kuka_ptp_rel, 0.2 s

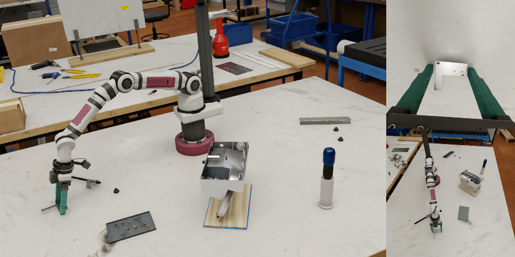R joints 73 66 59 -16 43 1, 171 -582 17, 4 -31 -95, 99 15 0, 63. Camera 1382 -471 818, -85 29 -45, 37 92 -10

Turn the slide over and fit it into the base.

GRIP(23.0)
